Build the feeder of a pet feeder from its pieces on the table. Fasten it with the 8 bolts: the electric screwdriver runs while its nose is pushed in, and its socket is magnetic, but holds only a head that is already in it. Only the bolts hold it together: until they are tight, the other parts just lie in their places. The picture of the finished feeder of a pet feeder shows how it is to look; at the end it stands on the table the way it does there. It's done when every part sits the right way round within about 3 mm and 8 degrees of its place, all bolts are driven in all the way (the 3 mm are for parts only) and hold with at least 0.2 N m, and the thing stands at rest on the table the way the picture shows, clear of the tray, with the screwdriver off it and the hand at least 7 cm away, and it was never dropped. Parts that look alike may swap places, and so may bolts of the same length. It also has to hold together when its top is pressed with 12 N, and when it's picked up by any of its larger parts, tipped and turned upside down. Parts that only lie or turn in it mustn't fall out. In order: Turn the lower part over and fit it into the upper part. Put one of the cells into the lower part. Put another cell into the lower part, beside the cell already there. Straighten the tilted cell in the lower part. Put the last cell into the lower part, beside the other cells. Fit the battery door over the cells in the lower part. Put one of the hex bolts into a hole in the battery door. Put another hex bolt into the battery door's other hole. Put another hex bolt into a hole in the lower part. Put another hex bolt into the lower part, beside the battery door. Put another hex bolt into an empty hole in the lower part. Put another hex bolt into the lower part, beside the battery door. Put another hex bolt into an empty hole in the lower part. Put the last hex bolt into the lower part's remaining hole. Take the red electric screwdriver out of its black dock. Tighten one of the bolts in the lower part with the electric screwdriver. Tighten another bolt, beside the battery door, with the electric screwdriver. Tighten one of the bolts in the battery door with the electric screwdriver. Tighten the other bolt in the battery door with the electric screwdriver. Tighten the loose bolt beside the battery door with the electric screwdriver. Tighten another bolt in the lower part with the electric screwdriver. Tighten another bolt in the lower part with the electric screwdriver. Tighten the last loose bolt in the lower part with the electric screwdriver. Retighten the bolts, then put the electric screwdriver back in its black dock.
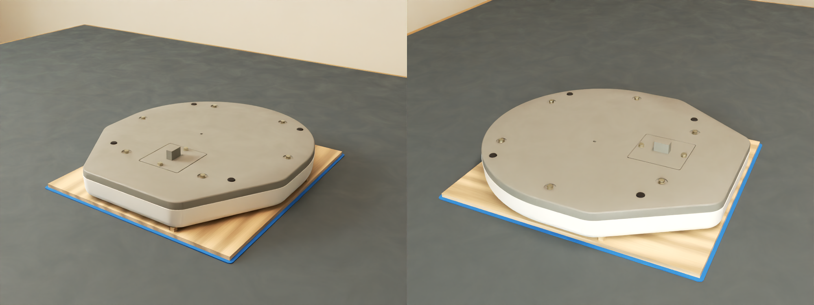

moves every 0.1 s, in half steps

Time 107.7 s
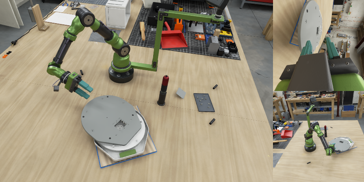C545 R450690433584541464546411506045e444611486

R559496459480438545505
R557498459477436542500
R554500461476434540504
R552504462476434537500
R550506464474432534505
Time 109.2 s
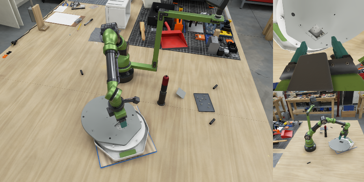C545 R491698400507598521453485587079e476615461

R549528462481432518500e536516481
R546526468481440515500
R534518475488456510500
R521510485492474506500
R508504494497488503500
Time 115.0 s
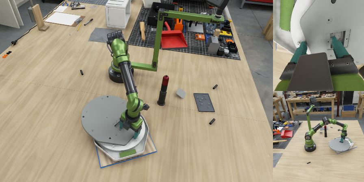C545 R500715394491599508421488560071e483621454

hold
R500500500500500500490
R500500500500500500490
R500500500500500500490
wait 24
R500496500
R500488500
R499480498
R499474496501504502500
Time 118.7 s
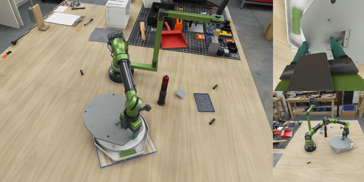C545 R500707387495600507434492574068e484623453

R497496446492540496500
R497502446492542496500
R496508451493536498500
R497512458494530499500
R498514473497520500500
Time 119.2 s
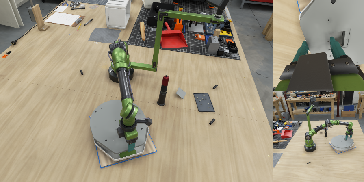C545 R499708373499600500464499593068e486632447

R499516486499510498500
R498514494
R497514500
R498508501501500502500
R500504503
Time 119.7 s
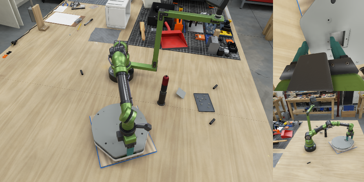C545 R499712371500600499468501595068e486635446

hold
hold
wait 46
R500500500
R500502500
R500504500
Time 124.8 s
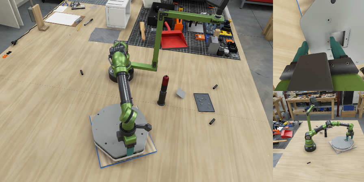C545 R499712371500600499468501595068e486635446

R502504499
R502504499
hold
R500502500
R502502499
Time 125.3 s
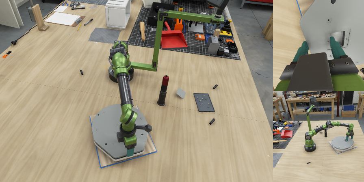C545 R499713371500600500468500595068e486636445

R502502496
R502500496
hold
hold
R500500500
R498500501
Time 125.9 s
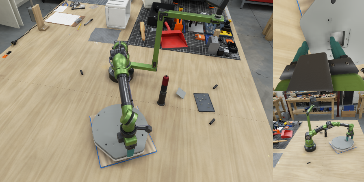C545 R499713370499600500468500595068e486637445

R498502501
R498500501
R500500503
hold
R500500500
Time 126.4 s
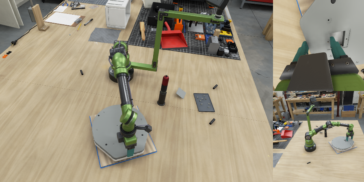C545 R499714370500600499468501595068e486636445

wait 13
R500500500
hold
hold
R500502500
R500502500500498500500
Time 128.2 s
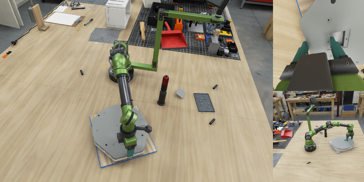C545 R499714370500600499468500595068e486636445

R501502502
hold
R498502501
R498502501500500500500
R496502501
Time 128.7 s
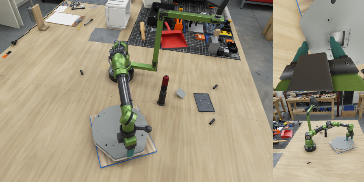C545 R499714370501600499468501595068e486636445

R496502501501502502500
R496502498
hold
R502500499
hold
R502498499500498500500
hold
R500498500
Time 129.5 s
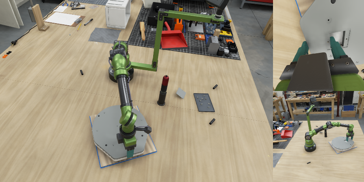C545 R499715370500600500469500595068e486637444

hold
hold
R500500500
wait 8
R500500500497500500514
R500500500497500500512
hold
hold
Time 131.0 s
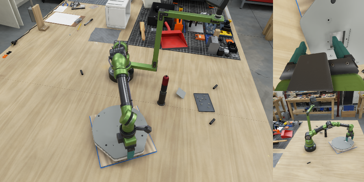C545 R499715370500600499469501595082e486636445

hold
hold
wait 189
R500496500
R500490500
R503478500e494496502
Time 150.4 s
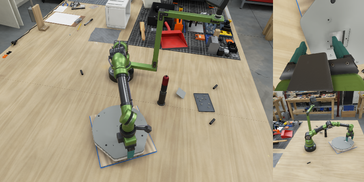C545 R499714370500600499469501595080e486636445

R508468501500498500503
R528466506502498499500
R556470511503496497496
R580476515502494496500
R595480518502494496490
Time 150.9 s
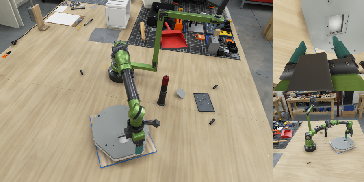C545 R510706372502600500466501594083e490634446

R603486524503494495500
R604490529503492495500
R602492530502492493500
R603492532501494494495
R603494534502494496500
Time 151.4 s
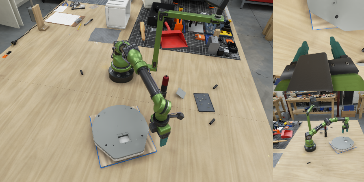C545 R538703379507600502460501592068e502634448

R603494540503492495500
R599494545503492495500
R595494549502494493496
R592498552502494493500
R590500553503492495497
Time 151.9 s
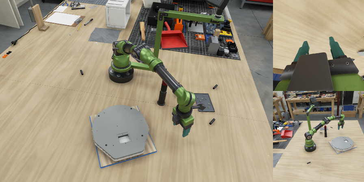C545 R565702391512599505454501589064e514635452

R589502559503492495500
R587502565503494495500
R586502570503492495500e531500519
R583504569503492495495
R577506574503494495500
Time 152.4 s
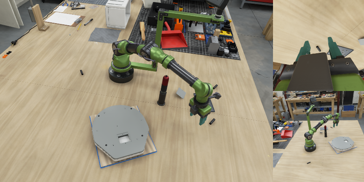C545 R589702409515598509448500585056e524636457

R573506580502494496500
R570506582503492495500
R569510583503492495496
R563512586503494495500
R560512588503494495497
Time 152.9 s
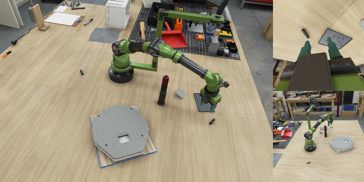C545 R608705431519597513443501582052e532635464

R558510590503492495500
R556508594505492496500e525504524
R553510596505494496500e520510515
R550514596503494495495e519512513
R547516596503492495500e518516509
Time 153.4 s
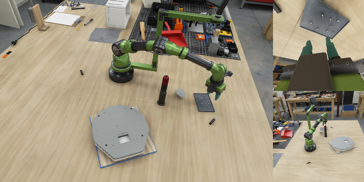C545 R623708456522596517437500578044e538636469

R542516595503492495500e518522506
R537518596505494496500e518526503
R533518597505494496496e519528505
R528520591503494497500e517528504
R522518578502494496500e517526504
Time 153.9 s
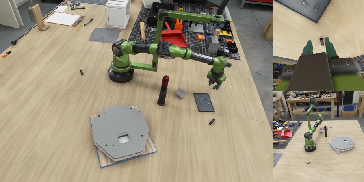C545 R633712480524595522433500574040e543643471

R515512553
R508506529502498499500e506514501
R505502512
hold
hold
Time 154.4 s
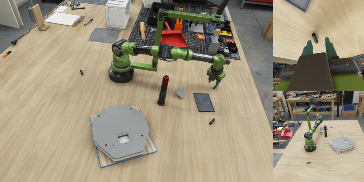C545 R636714490525594523431500572040e545646472

hold
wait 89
R501502502502500499503
R507504502
R515510503505498496491
R525518508506496492500
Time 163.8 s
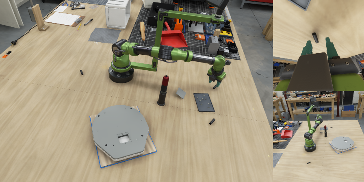C545 R638716490526593526430500572041e546648472

R529522510506496492483
R523524509505496493500
R515522506505498496500
R507518502
R503514500
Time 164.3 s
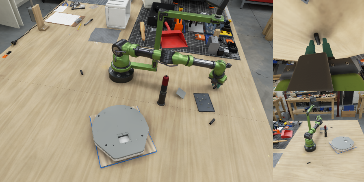C545 R643721492529591530429500570026e549655473

R502508499
R502504499500500500503
hold
hold
R500500500500500500474
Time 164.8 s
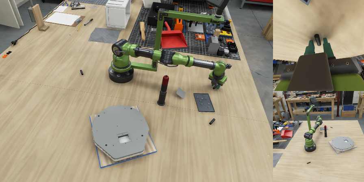C545 R643722492529591530429500570029e549656473

hold
hold
hold
hold
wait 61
R500496500
